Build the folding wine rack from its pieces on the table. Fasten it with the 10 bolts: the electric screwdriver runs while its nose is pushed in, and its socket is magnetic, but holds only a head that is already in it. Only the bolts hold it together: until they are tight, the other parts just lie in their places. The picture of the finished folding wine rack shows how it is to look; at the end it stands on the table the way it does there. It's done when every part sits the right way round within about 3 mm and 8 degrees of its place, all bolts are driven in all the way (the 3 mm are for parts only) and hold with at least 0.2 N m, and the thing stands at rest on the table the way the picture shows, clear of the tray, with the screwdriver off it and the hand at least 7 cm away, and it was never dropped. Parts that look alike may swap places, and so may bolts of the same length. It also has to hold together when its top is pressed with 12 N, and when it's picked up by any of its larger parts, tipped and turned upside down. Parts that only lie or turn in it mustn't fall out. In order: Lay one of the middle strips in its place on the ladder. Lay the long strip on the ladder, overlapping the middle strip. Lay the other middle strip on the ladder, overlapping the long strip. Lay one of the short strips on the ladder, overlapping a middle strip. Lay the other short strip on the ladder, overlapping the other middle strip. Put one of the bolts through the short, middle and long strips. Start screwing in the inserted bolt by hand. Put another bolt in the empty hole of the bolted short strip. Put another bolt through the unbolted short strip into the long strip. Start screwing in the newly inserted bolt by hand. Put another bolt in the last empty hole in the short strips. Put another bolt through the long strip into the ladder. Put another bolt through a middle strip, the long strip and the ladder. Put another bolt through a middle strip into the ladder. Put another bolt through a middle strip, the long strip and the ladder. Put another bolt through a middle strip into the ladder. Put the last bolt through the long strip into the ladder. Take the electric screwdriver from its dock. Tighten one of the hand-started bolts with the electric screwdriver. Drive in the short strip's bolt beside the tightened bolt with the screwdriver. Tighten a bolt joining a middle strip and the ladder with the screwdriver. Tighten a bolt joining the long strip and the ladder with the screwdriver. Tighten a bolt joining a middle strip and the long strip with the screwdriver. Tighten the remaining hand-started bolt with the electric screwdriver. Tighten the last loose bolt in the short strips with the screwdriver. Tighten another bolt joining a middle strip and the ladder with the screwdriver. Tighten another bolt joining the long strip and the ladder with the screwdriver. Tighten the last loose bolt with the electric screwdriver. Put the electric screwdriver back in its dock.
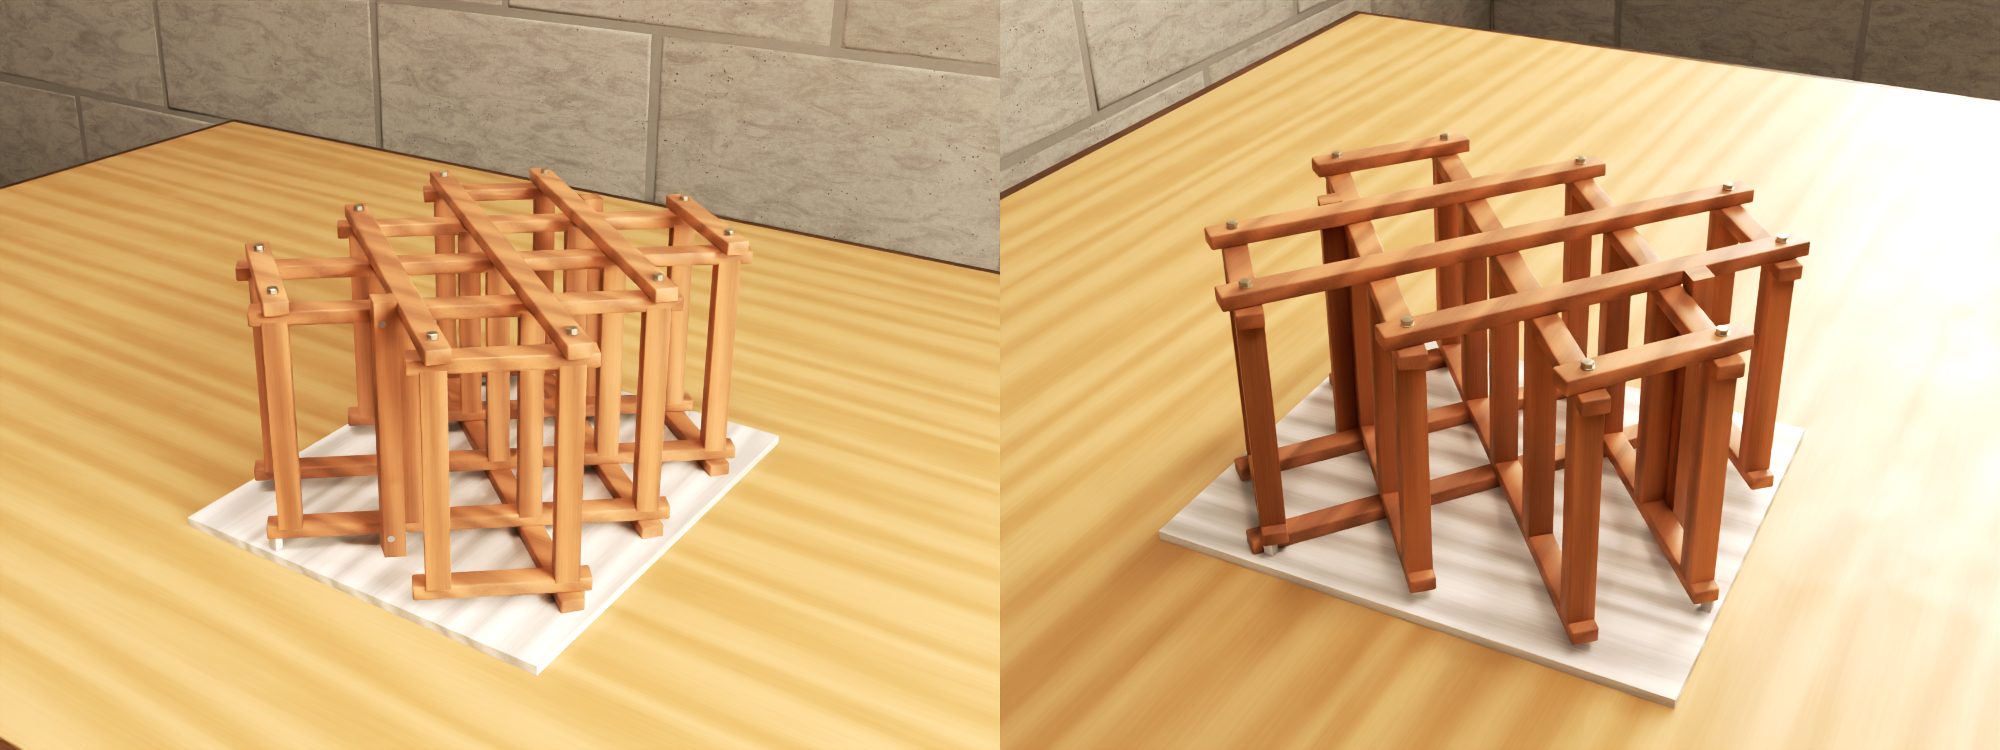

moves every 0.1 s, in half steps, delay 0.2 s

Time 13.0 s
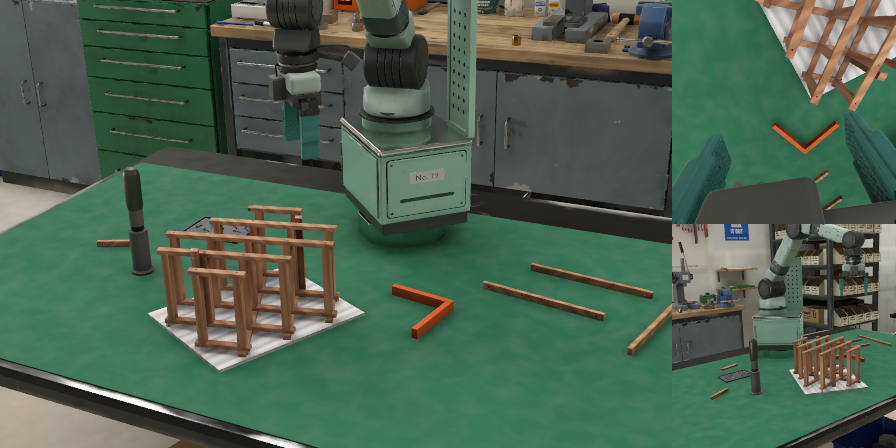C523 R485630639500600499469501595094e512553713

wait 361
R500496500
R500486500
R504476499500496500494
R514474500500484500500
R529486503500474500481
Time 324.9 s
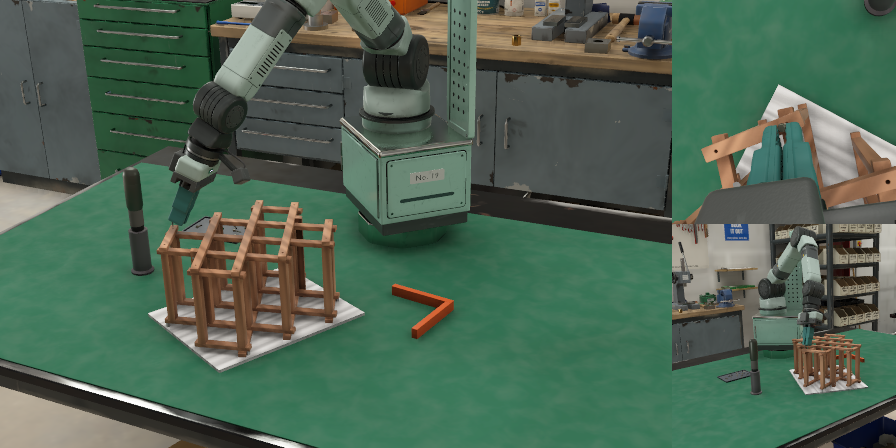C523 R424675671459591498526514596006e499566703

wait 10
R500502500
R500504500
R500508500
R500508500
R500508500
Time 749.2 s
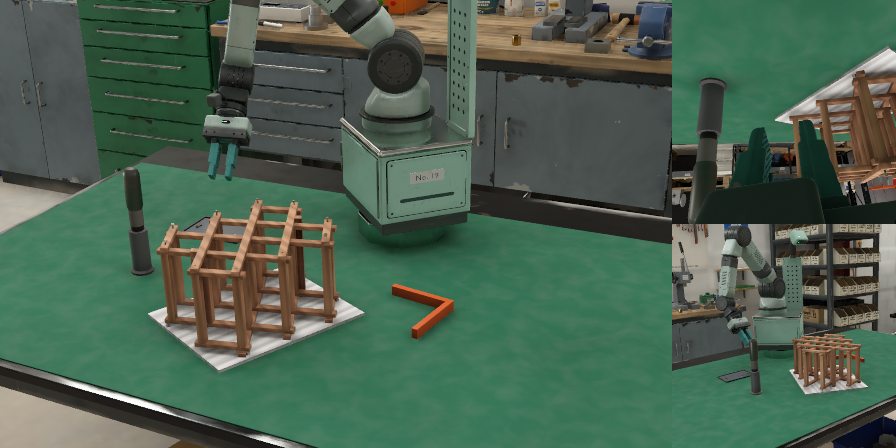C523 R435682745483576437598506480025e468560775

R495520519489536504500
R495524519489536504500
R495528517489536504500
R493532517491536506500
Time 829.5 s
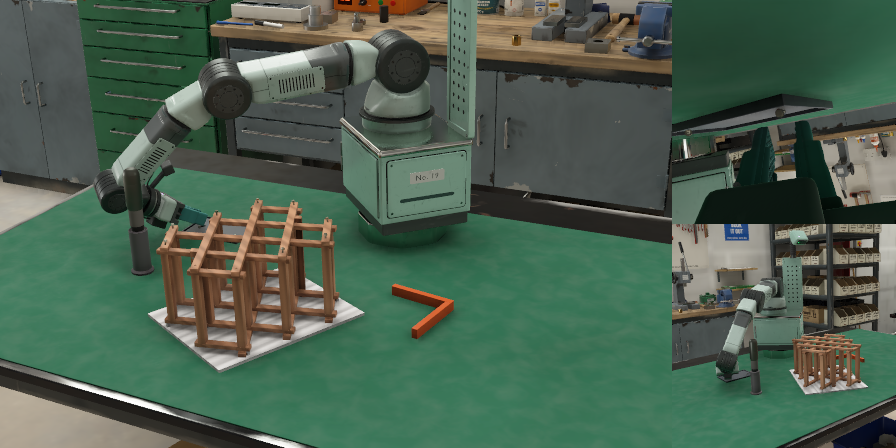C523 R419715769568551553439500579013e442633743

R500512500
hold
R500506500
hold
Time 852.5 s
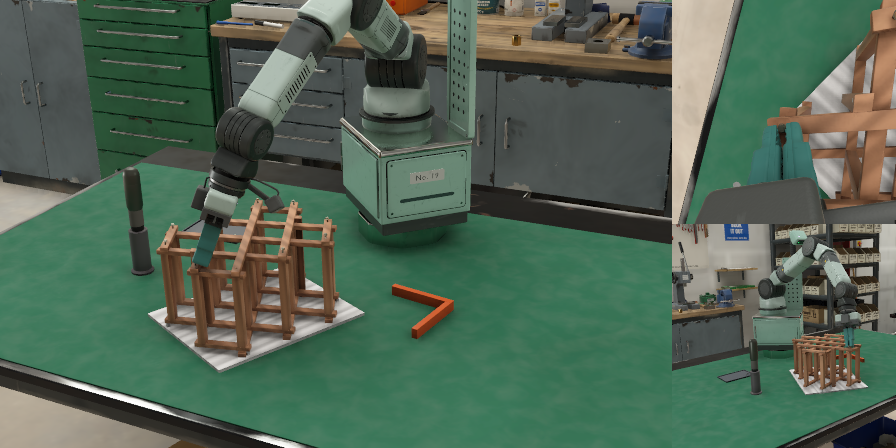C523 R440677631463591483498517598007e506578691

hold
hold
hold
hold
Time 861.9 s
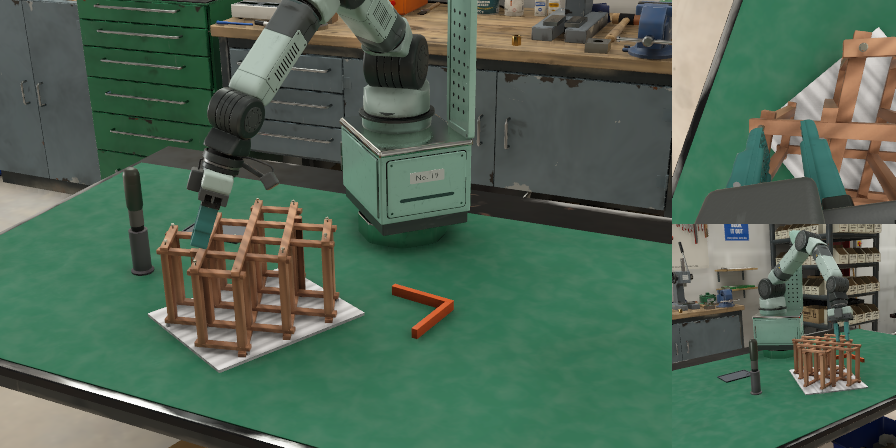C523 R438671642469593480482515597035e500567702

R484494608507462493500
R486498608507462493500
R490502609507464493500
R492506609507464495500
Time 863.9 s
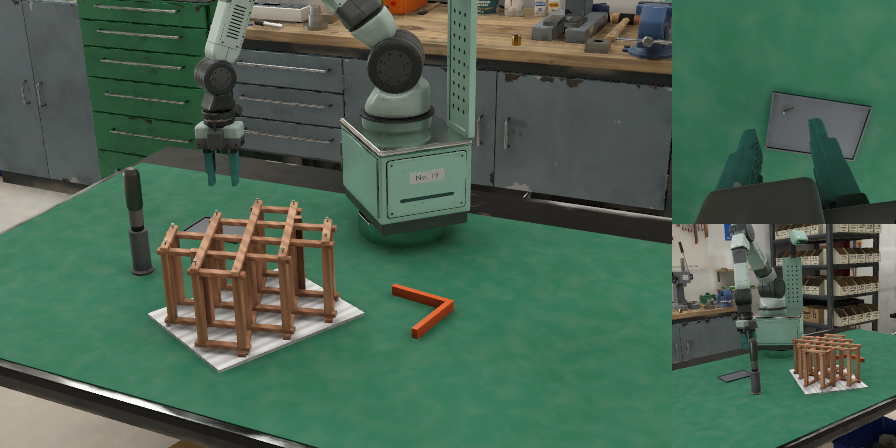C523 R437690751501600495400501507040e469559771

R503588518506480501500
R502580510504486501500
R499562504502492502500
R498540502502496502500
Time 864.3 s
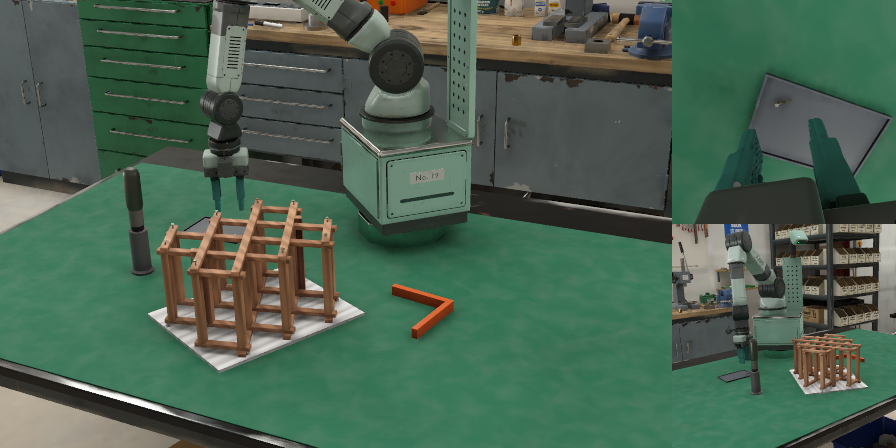C523 R438707756500600499400500493040e460568768

R500520500
R500508500
hold
hold
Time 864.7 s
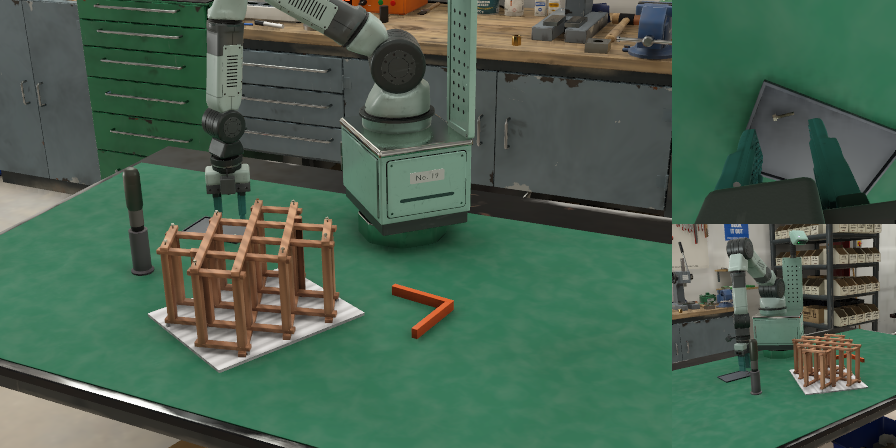C523 R438714757500600500400500491040e454576763

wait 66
R500502500500500500497
R500506500
R500510500500498500500
R500512500500498500497
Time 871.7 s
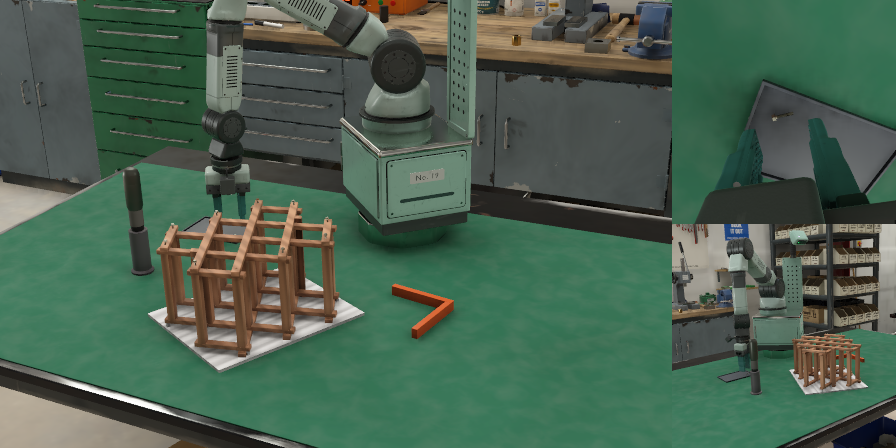C523 R438714757500600500400500491039e454576763

R498514500
R498512500500498500497
R500512502
R500512502500500500497
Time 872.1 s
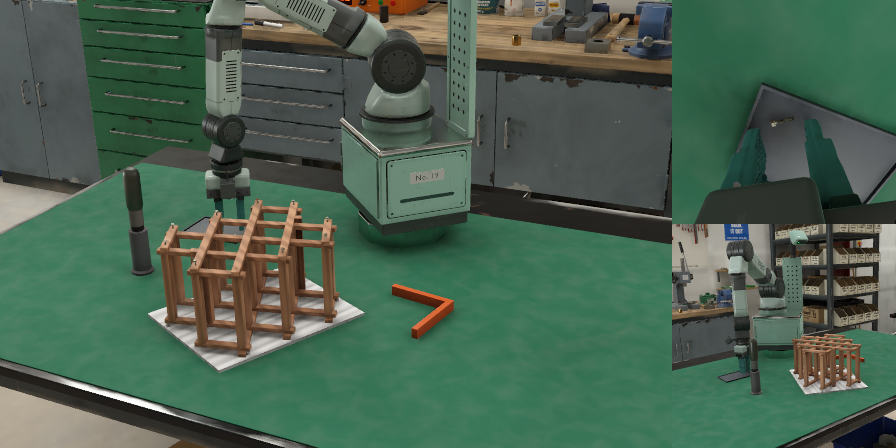C523 R437717757500600500401500489031e452578762

R500512500
R500508500500500500497
R500506500
R500504500
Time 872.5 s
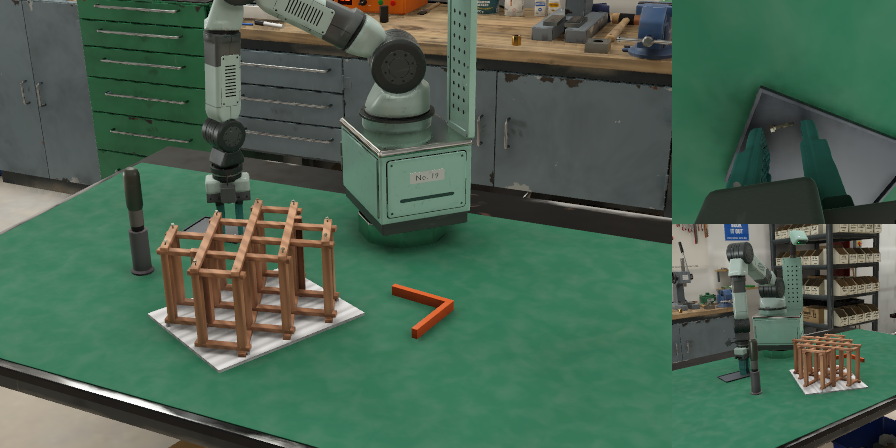C523 R438719757500600500401500489025e451580761

R500502500
R500502500500500500497
hold
R500500500500500500497
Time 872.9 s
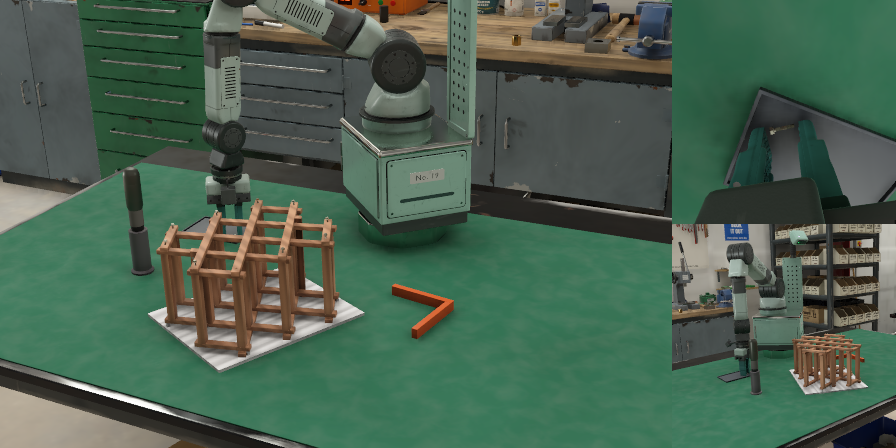C523 R437720757500600500401500489022e451581761

hold
R500500500500500500497
R500500500
hold
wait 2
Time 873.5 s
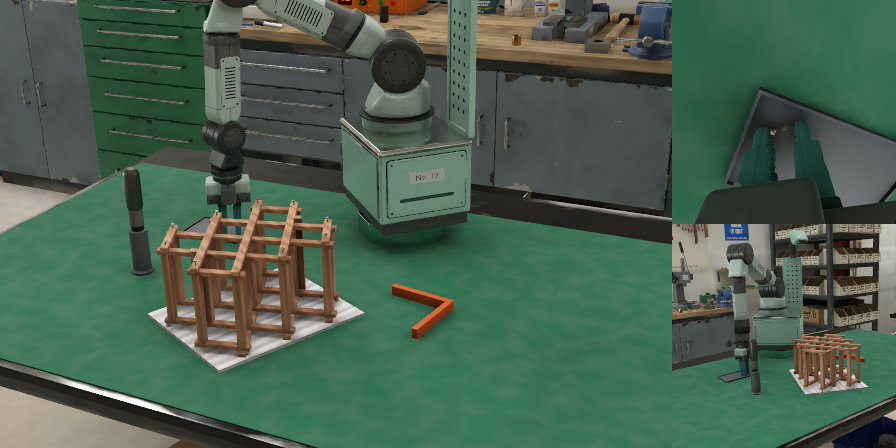C523 R437720757500600500401500489019e451581761

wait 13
R500498500
R500492500
R496488501
R485490505
R475496508
R479504508
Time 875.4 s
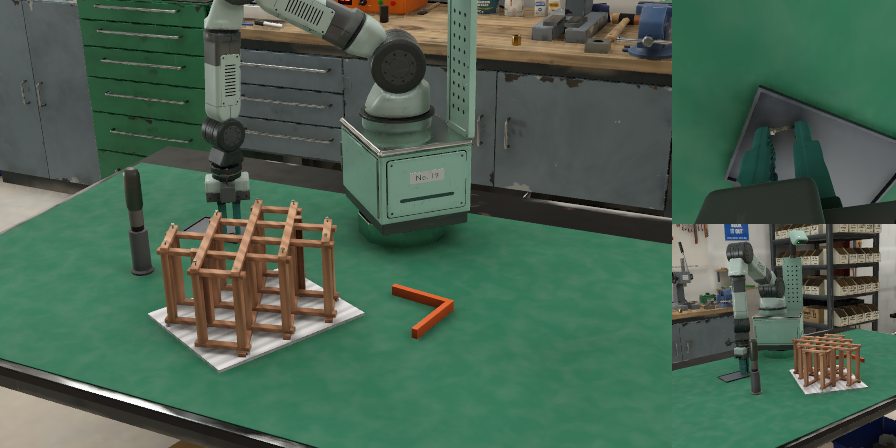C523 R437719757500600500401500489019e451580761

R490510504
R498510500
R500508500
hold
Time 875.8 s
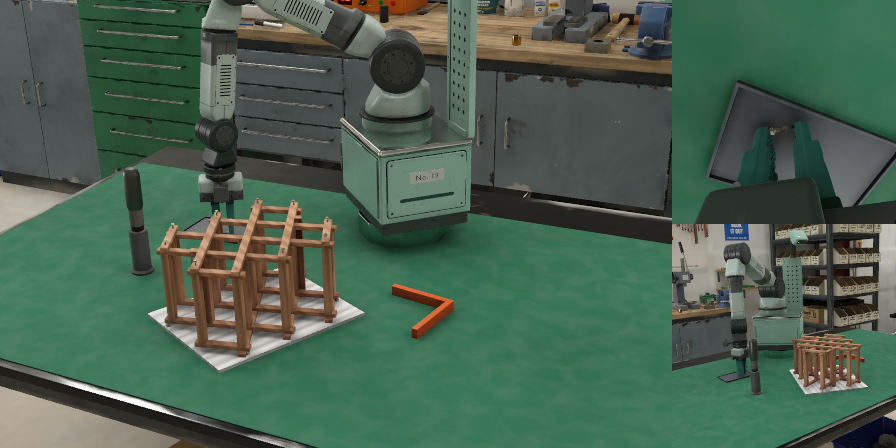C523 R433720758500600500401500489019e450581764

R500500500500500500506
hold
hold
hold
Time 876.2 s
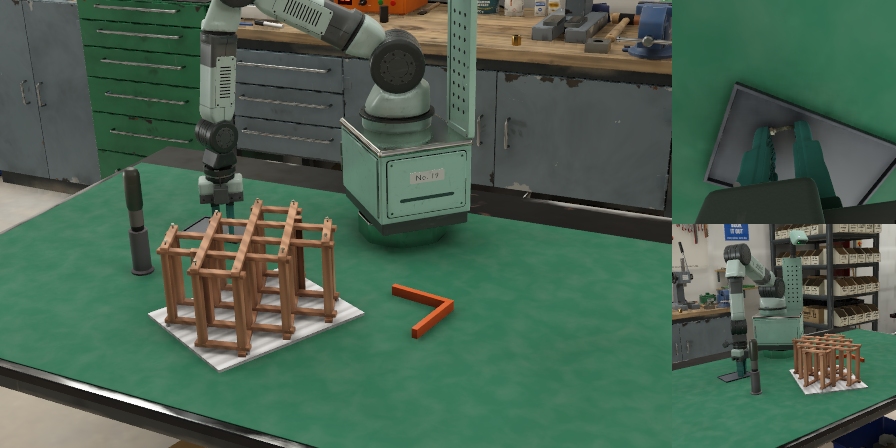C523 R433720758500600500401500489025e450582764

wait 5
Re500502512
hold
hold
hold
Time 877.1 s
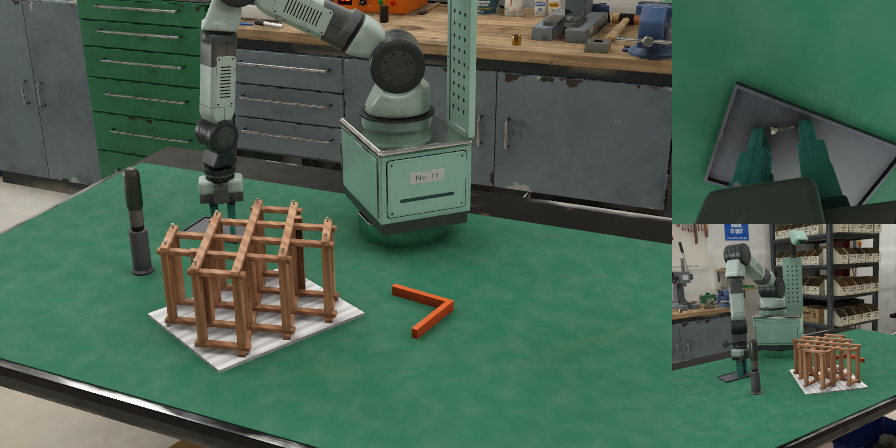C523 R433720758500600500401500489025e450582765

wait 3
R500492500
R500484500500498500500
R500482500506488501500
R500488502513480502500
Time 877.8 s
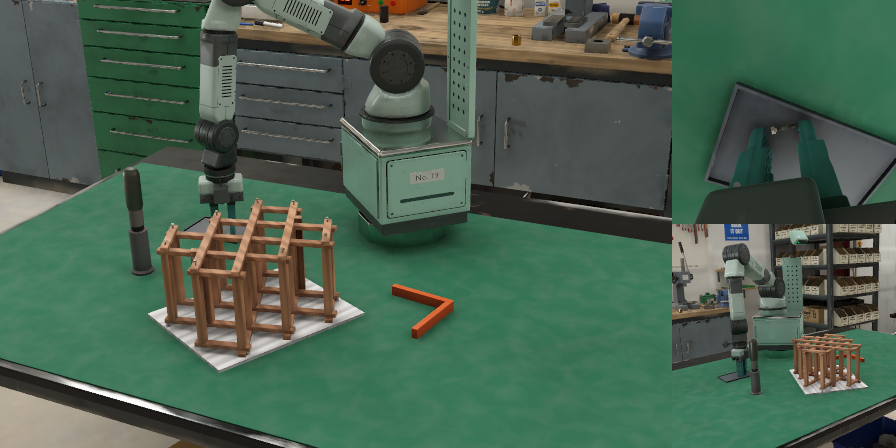C523 R434720758500600500401500489025e450581766

R500492502515472504500
R501494504517468505500
R501496504519466507500
R500496502520466509500
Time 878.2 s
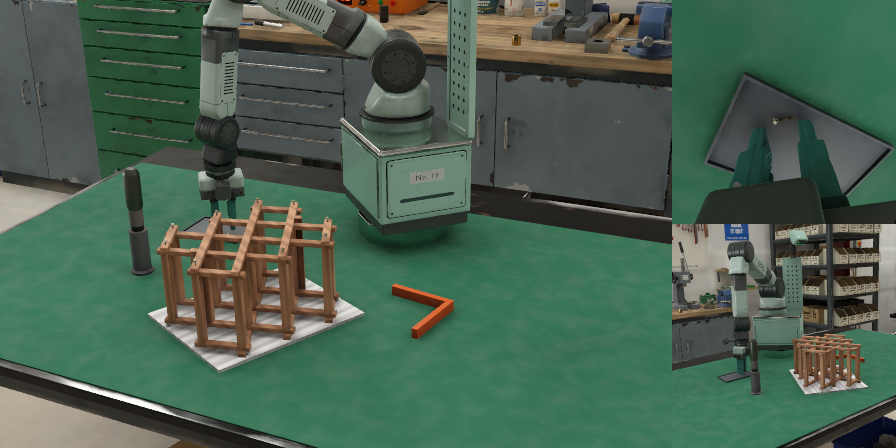C523 R434717758498600506403499477025e452579759

R502498502518466509500
R502498500518466509500
R500498500516466511500
R500498500516466511500e553550369
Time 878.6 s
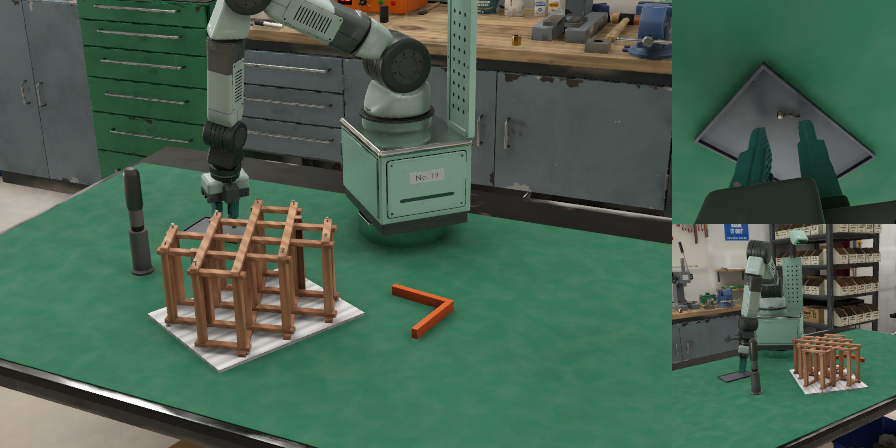C523 R434716759488598519413499451025e459581729

R500498500517466513500
R500498500515466514500
R500498498515466514500
R498498498513466516500
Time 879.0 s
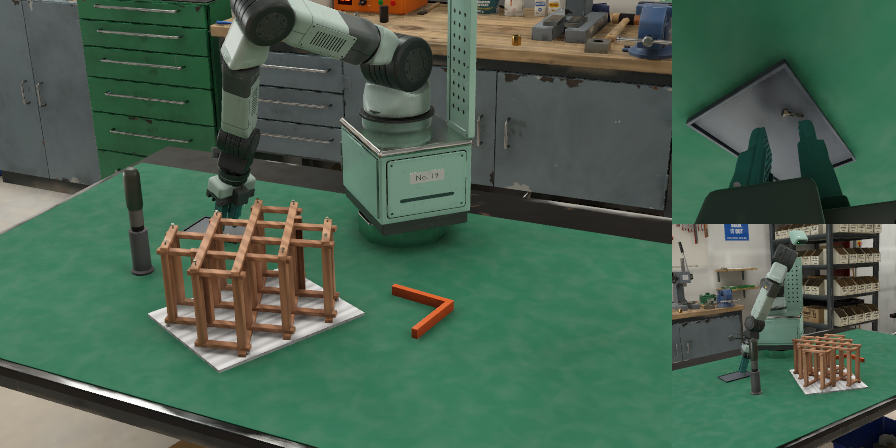C523 R434716759474593525428499431025e471594703

R497498496513466518500
R500496498511466518500
R499498496509466517500
R499498496509466517500
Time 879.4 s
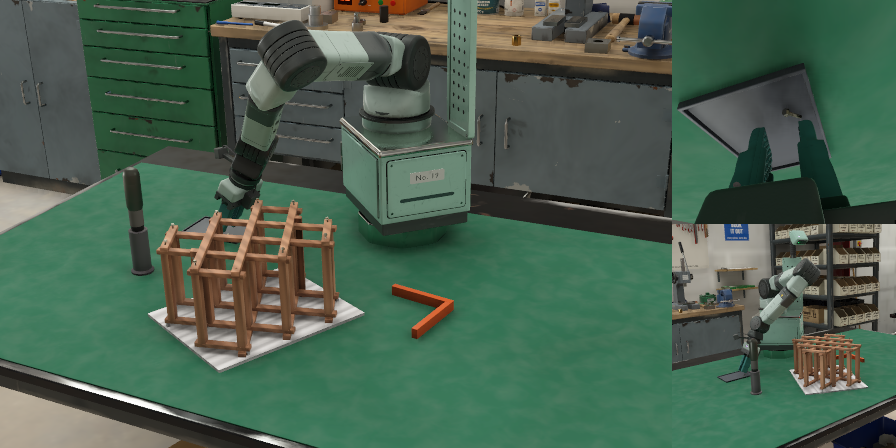C523 R434715758458587525447499415025e485612687

R499498494507466519500
R499496494507466519500
R499496494505466519500
R501498494503466520500
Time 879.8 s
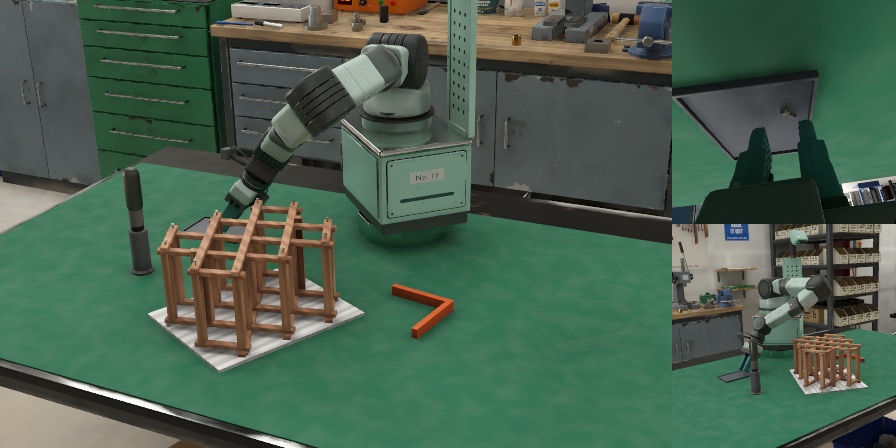C523 R434715757444581518467498406025e493626681

R501498494503468518500
R501500494503472516500
R499502496502480512500
R500506498499488508500
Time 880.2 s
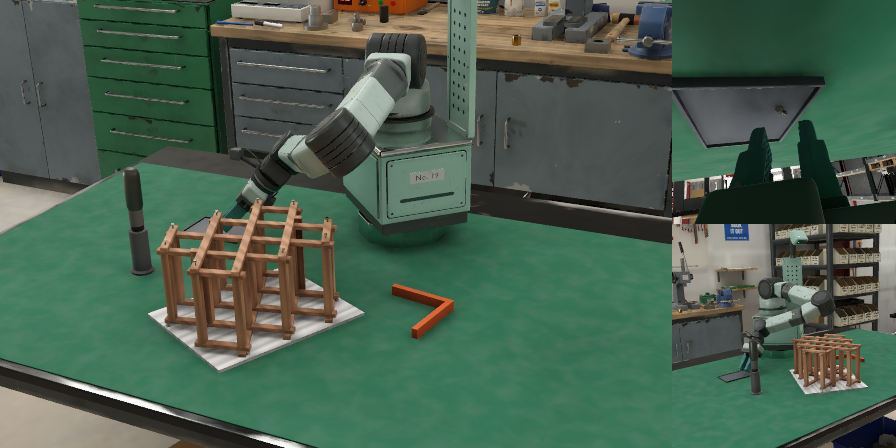C523 R434714755429571504493499400025e502648680

hold
hold
hold
hold
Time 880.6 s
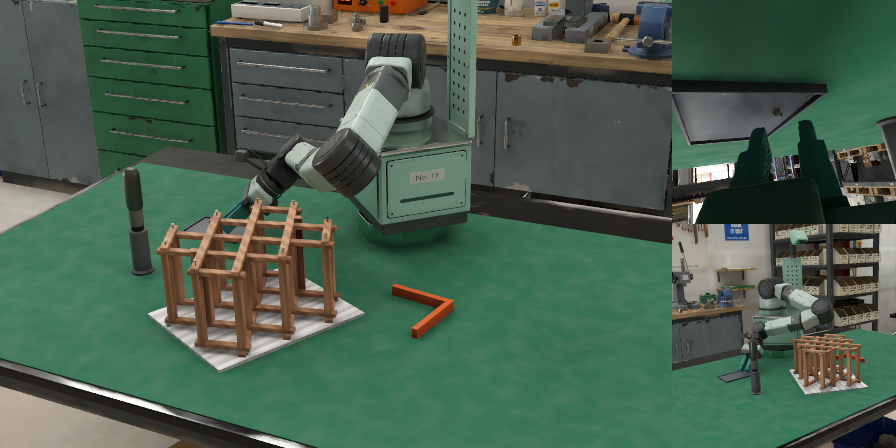C523 R434714755426567499501499400025e503653682

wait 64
R498502500500500500488
R496506503
R497510505500502500500
R499512504
R498512502
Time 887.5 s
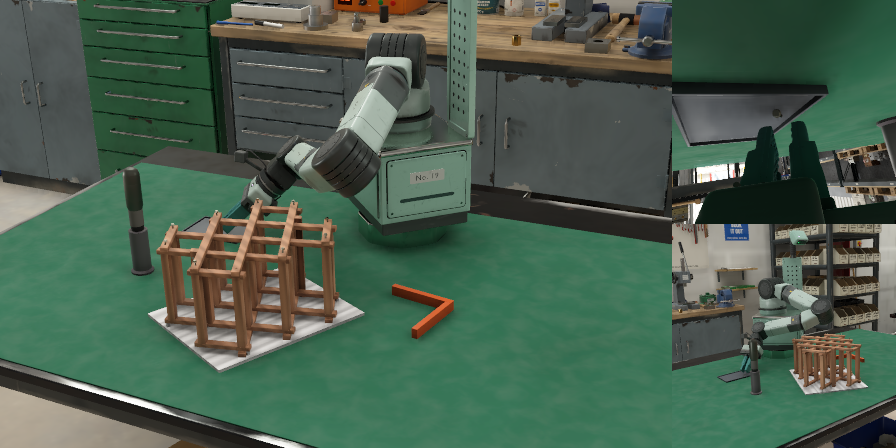C523 R433715755426567499500499400013e503653682

R498510500
R500508498
R500504500500500502500
R500502500
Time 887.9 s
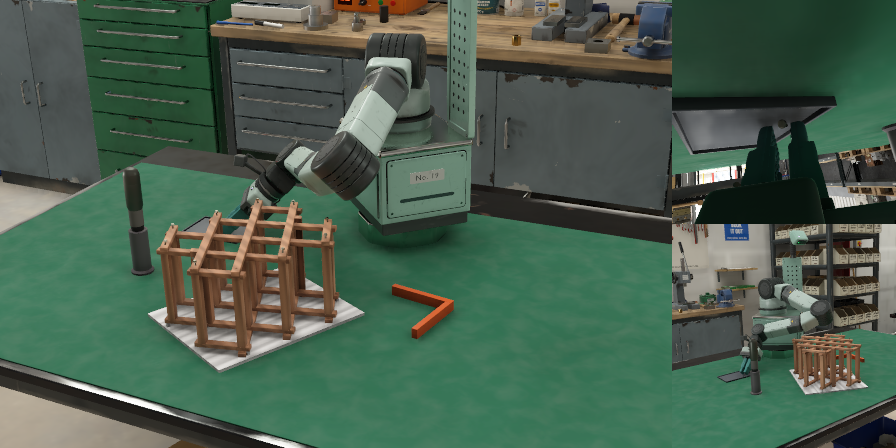C523 R433718756426567500500499400013e502655682

R500502500500500500487
hold
hold
hold
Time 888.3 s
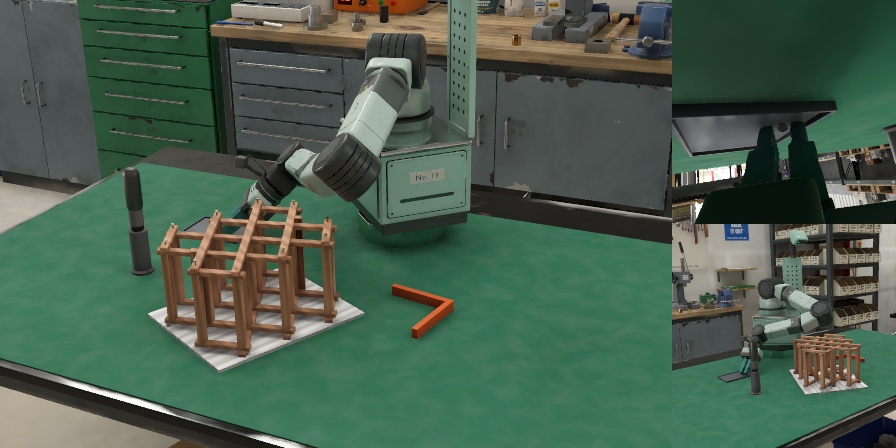C523 R433718756425566500500499400013e503655682

hold
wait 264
R500500500
R500492500
R500480500500504498500
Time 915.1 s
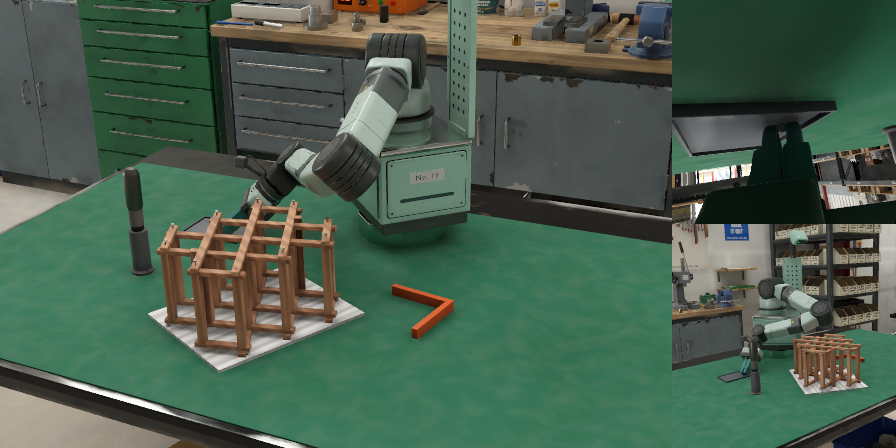C523 R433718756425566500500499400006e503655682

R498476500497512496500
R494478499497520492500
R492480499496528489500
R492480499496534487500
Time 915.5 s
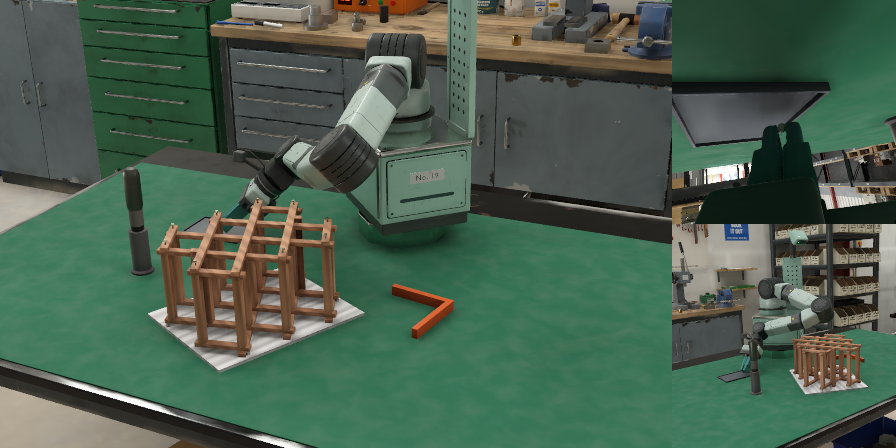C523 R432714756427569504492497400006e501647681

R492478499493534485500
R491476497493536485500
R491474497493536485500
R491474497494536487500
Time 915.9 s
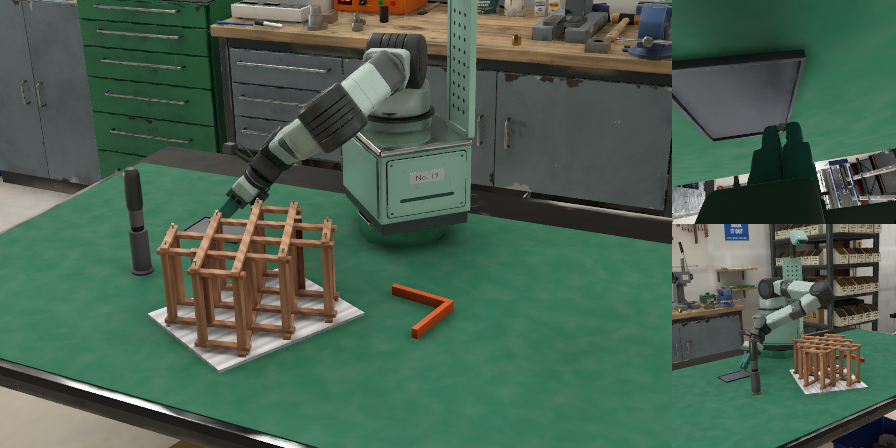C523 R431710756436575516471495404006e497630680

R491472497493536485500
R491470495493534485500
R491466495491534485500
R491464493492536487500
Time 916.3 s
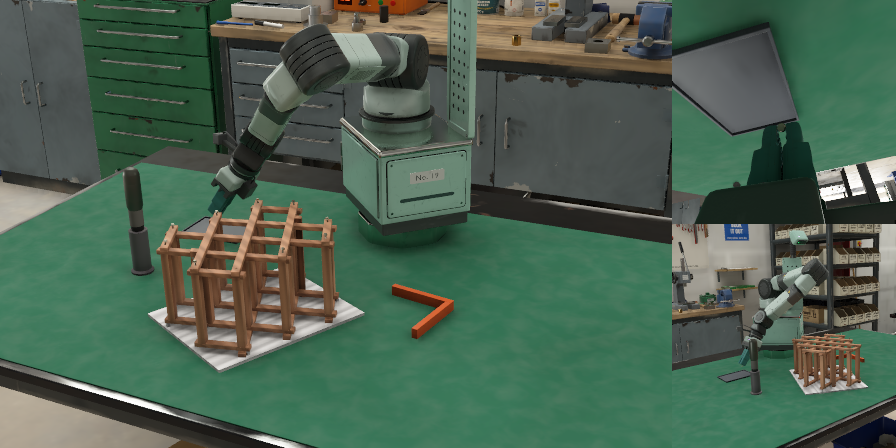C523 R429704755452583528444495417006e488598689

R489460494492536487500
R486456492490536488500
R485450493490536488500
R484446491490534488500
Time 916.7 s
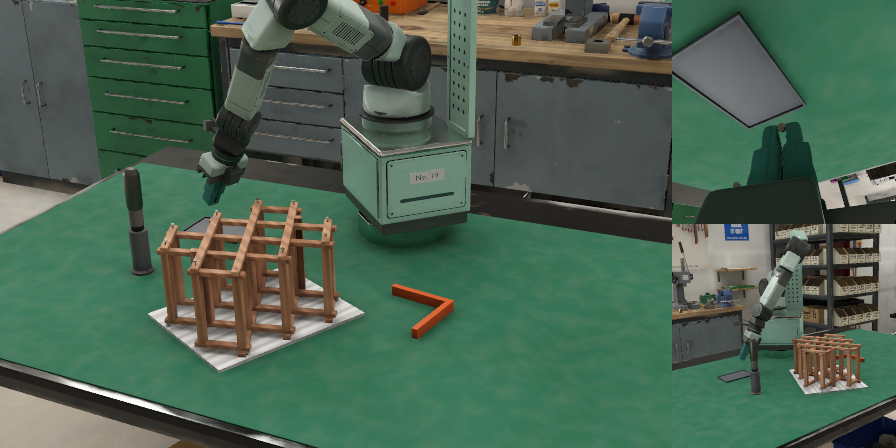C523 R427696754468589532424497435006e479572711

R483436487488534488500
R481428485486534490500
R479420481484536491500
R478416479482536491500e518468556
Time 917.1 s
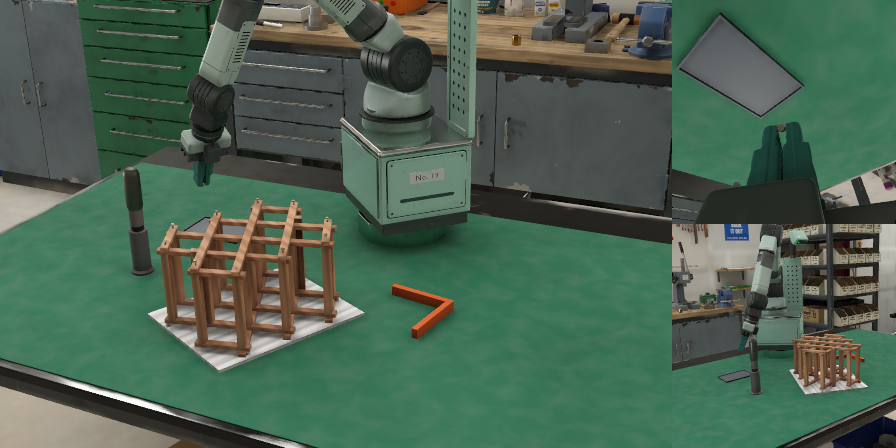C523 R423684751481593532412498453006e475561732

R478416477483534493500
R479418475485534493500
R483422470485536494500
R487432462485536496500
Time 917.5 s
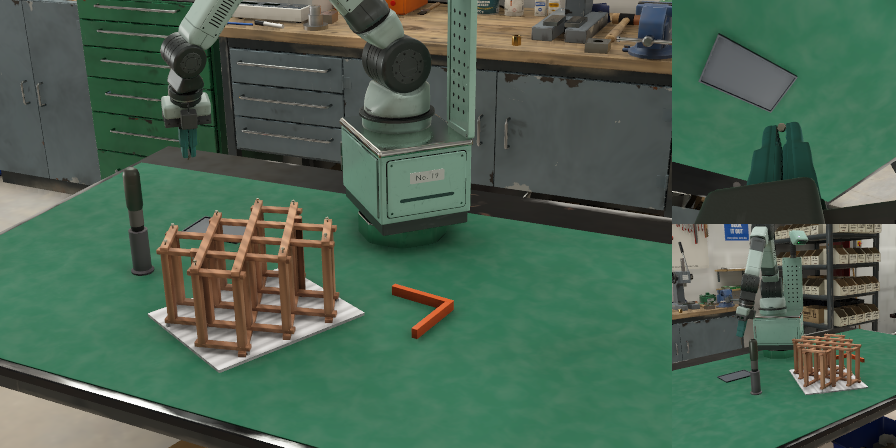C523 R418664747495597523402499479006e480552747

R492444455484536499500
R497454448484534501500
R502466441486534502500
R507476432486536502500
